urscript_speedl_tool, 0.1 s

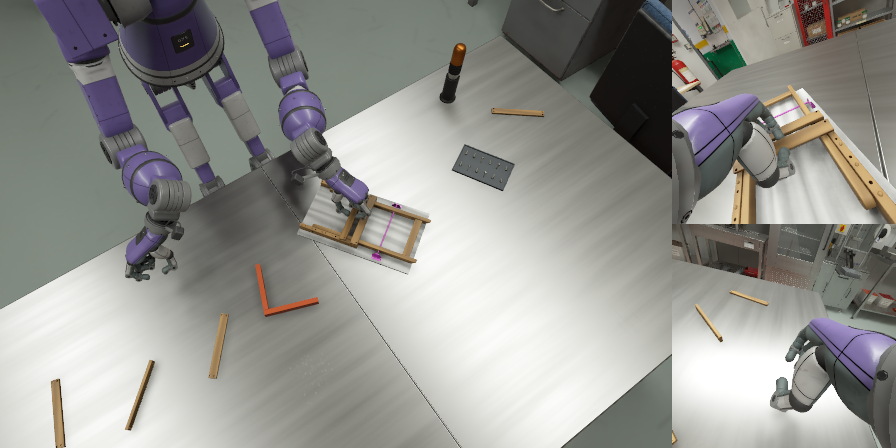R -443 1011 383, 11 94 -32, -94 0 -33, 16, tips 17 25 106, 17 69 108, 6 44 74, -10 41 66. L 11 1075 564, 6 96 -27, -92 17 36, 5, tips 18 -34 105, 18 -62 108, 6 -45 63, -10 -43 56. Base. Camera 1100, -3 89 45, 100 3 0

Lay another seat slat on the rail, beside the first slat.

speedl(in_tool([0.000, 0.000, 0.000, 0.00, 0.00, 0.00]), a=5) # right
rq_move(212) # right
set_thumb([0.000, 0.000, 0.000]) # right
set_index([0.000, 0.000, 0.000]) # right
set_middle([0.000, 0.000, 0.000]) # right
set_ring([0.000, 0.000, 0.000]) # right
speedl(in_tool([0.006, -0.003, 0.002, 0.00, 0.00, 0.00]), a=5) # left
rq_move(255) # left
set_thumb([0.000, 0.000, 0.000]) # left
set_index([0.000, 0.000, 0.000]) # left
set_middle([0.000, 0.000, 0.000]) # left
set_ring([0.000, 0.000, 0.000]) # left
set_base([0.000, 0.000, 0.00])
